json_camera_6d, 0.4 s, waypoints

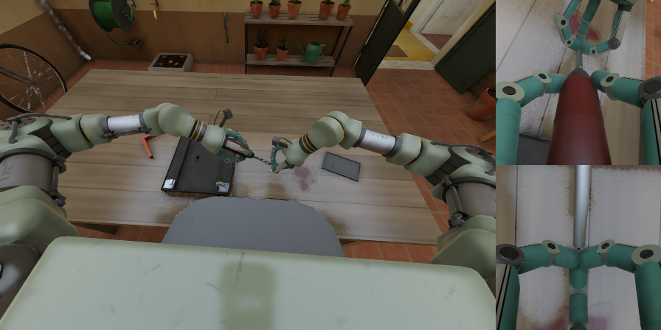R 96 4 615, -54 42 73, 45 -59 67, 0, tips 0 -8 132, 7 4 132, -6 4 132. L -9 -42 554, 83 34 45, 41 19 -89, 25, tips 0 22 145, 15 -12 144, -18 -7 144. Base. Camera 1364, 0 -53 -85
{"right": {"position": [0.096, 0.004, 0.615], "rotation": [-0.714, -0.688, -0.130, 0.449, -0.593, 0.669], "gripper": 0.000, "thumb": [0.000, -0.008, 0.132], "index": [0.007, 0.004, 0.132], "middle": [-0.006, 0.004, 0.132]}, "left": {"position": [-0.009, -0.042, 0.554], "rotation": [0.387, -0.922, -0.014, 0.410, 0.186, -0.893], "gripper": 0.025, "thumb": [0.000, 0.022, 0.145], "index": [0.015, -0.012, 0.144], "middle": [-0.018, -0.007, 0.144]}, "base": [0.000, 0.000, 0.000]}

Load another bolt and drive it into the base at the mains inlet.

{"right": {"position": [0.096, 0.004, 0.615], "rotation": [-0.714, -0.688, -0.130, 0.449, -0.593, 0.669], "gripper": 0.000, "thumb": [0.000, -0.004, 0.130], "index": [0.001, 0.001, 0.128], "middle": [-0.001, 0.001, 0.128]}, "left": {"position": [-0.021, -0.048, 0.548], "rotation": [0.387, -0.922, -0.015, 0.409, 0.186, -0.893], "gripper": 0.010, "thumb": [0.001, 0.001, 0.133], "index": [-0.009, 0.008, 0.124], "middle": [0.008, 0.005, 0.127]}, "base": [0.000, 0.000, 0.000]}
